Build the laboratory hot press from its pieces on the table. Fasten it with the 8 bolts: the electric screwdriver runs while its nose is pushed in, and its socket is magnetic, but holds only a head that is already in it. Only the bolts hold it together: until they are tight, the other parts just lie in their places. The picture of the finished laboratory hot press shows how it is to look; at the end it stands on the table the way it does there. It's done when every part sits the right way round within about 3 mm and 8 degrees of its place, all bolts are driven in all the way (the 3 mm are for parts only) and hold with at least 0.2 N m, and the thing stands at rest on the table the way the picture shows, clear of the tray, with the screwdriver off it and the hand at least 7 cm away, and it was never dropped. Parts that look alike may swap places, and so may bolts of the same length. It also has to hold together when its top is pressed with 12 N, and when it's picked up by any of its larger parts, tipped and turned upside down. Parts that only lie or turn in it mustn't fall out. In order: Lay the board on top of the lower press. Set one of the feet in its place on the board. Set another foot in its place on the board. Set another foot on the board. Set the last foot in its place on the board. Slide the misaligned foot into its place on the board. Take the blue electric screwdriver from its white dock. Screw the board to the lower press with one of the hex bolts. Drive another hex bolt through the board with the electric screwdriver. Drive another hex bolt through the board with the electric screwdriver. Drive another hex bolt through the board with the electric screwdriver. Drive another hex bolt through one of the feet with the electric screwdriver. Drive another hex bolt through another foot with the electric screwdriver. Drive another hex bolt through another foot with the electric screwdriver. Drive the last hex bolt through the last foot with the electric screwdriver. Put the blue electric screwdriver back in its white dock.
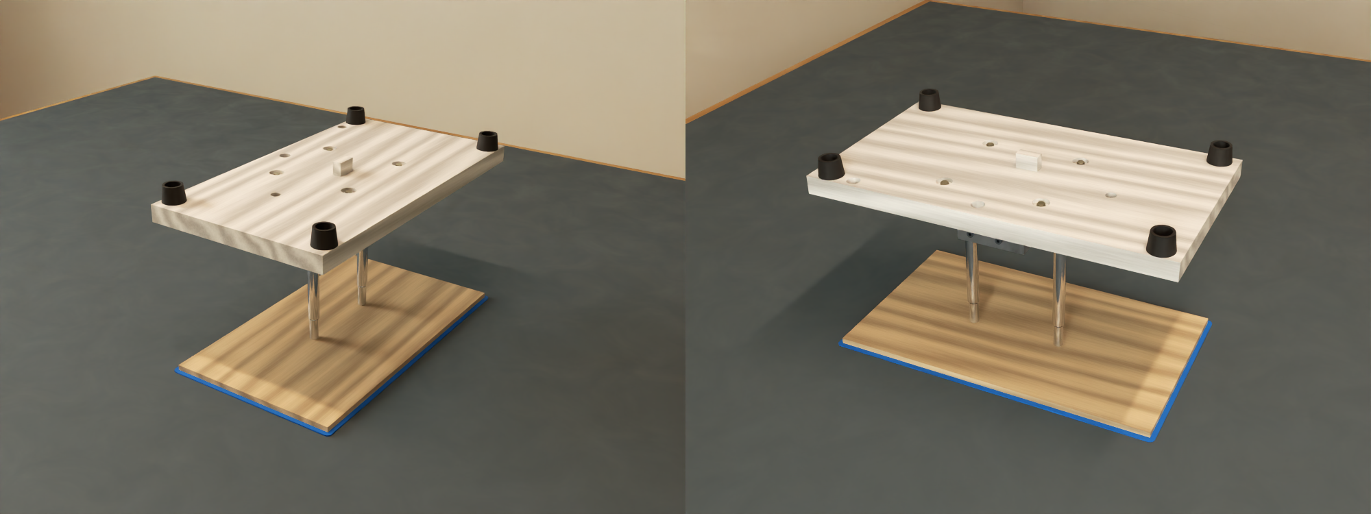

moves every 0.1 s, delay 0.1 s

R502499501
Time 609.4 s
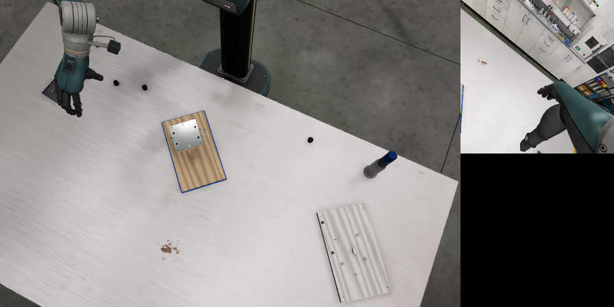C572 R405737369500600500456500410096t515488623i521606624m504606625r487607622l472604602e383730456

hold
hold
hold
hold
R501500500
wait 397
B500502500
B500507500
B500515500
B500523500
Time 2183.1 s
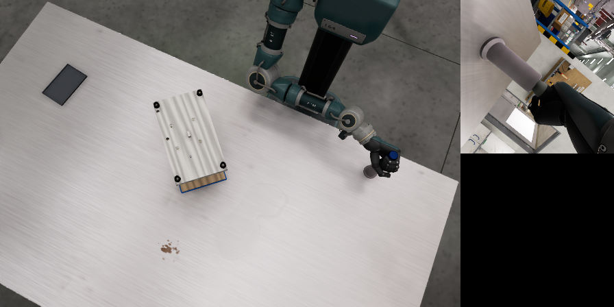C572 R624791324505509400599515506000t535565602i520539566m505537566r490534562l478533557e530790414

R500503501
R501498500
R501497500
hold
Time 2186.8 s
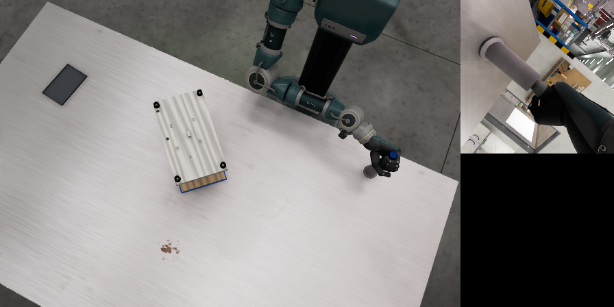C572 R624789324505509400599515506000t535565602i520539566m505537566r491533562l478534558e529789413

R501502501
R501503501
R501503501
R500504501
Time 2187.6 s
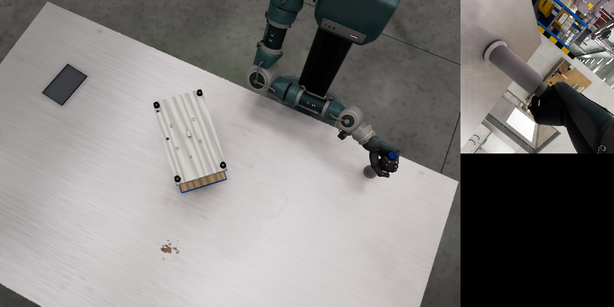C572 R624792324505509400599515506000t535565602i520539566m505537566r490534562l478534558e530790415

R500503501l500506491
R500499501
hold
Rr499509494
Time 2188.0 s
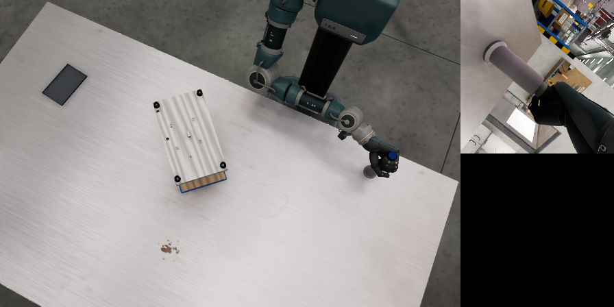C572 R624792324505509401599515506000t535565602i520539566m505537566r490533562l478534557e530790414

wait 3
Rl501506492
hold
R501500501500500500500i500501499m500501499r500501499l501501500
Rt499498503i500498506m500501501
Rt499486513i500498529m500499513r500499505l501501501
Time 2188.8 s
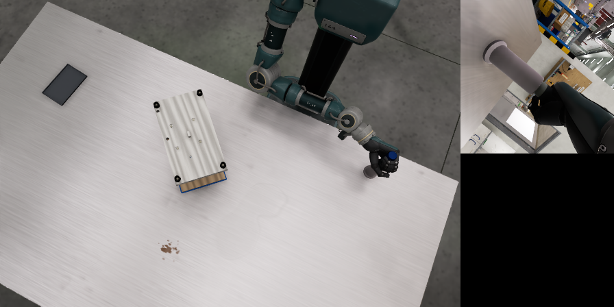C572 R624792324504508400599515506000t535565602i520538567m506537567r491533563l478533559e530791415

Rt491456524i501522553m499520544r499508533l501499514
R500500500t486441520i503554554m499547555r497535555l498517541
Rt484445509i504564532m499566543r497567552l492551547
Rt488463499i500546506m499552517r498562528l493570528
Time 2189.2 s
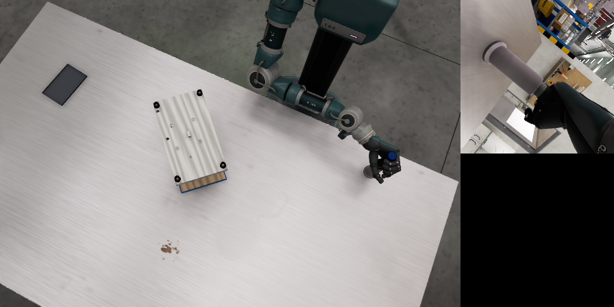C572 R624792324505509400599515506034t526518627i522571626m505563618r489548608l478537588e530790415

Rt492480496m500522502l495553505
Rt495490498i498508498m500511499r500515498l500524494
Rt498494499i499505499r500510499l501508496
Rt499497499r500507499l501505497
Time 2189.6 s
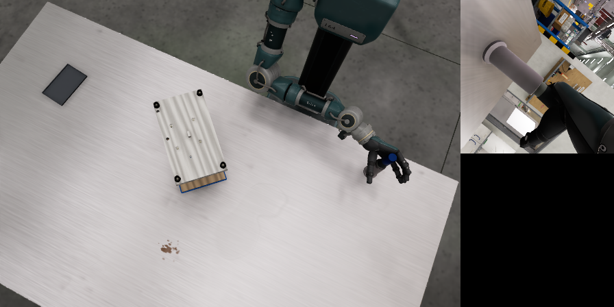C572 R624792324505509401599515506096t515489623i521603625m504602625r488601622l472599605e530790415

hold
hold
hold
hold
hold
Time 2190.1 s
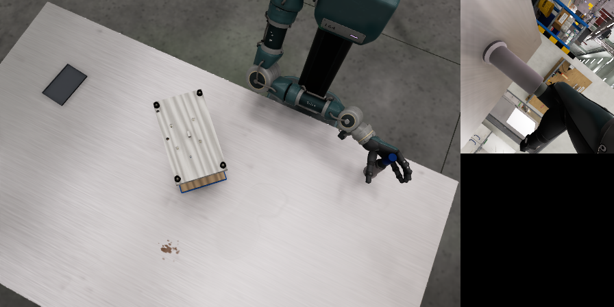C572 R624792324505509401599515506096t515488623i521604625m504606625r488607622l472603603e530790415

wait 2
R500500506
R500500513
R499500522
R499500529
R499500534
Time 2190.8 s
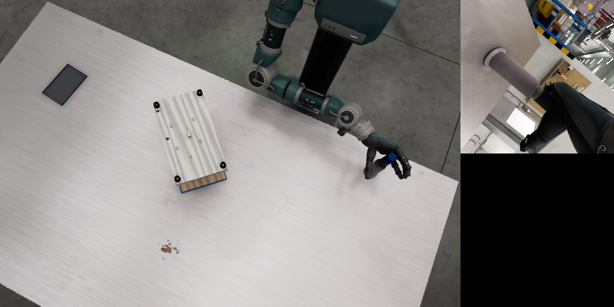C572 R623792330505509401599515506096t515488623i521604625m504606625r488607622l472603603e528793420

R499499536
R499499534
R499499530
R500500524
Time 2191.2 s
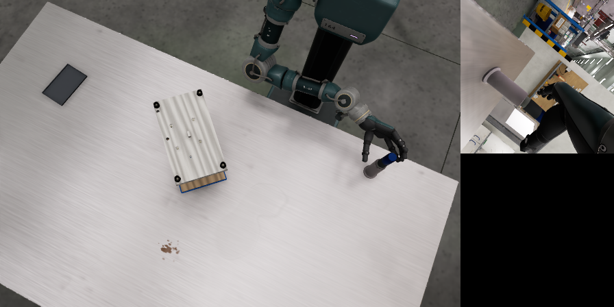C572 R623792345505509401599515506096t515488623i521604625m504606625r488607622l472603603e526797431

R500500517
R501500510
hold
hold
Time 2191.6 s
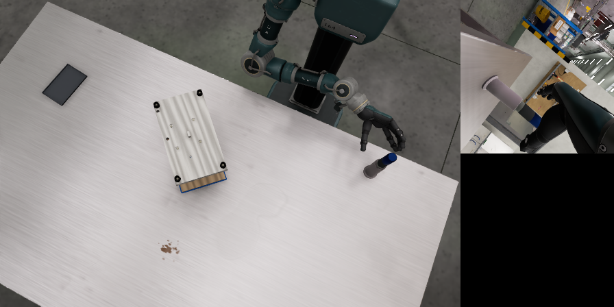C572 R622792351505509400599515506096t515488623i521604625m504606625r488607622l472603603e526798434

hold
hold
hold
hold
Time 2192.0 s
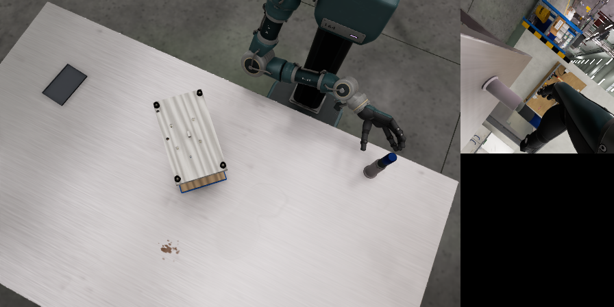C572 R623792351505509400599515506096t515488623i521604625m504606625r488607622l472603603e526798434

hold
hold
hold
hold
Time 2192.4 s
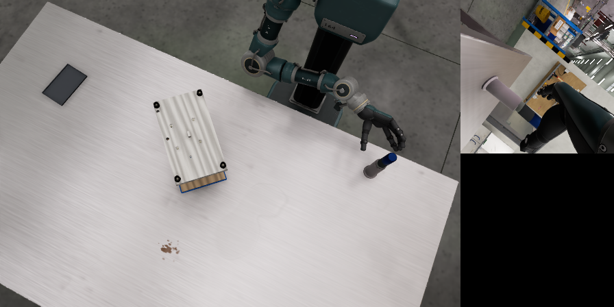C572 R623792351505509400599515506096t515488623i521604625m504606625r488607622l472603603e526798434

done
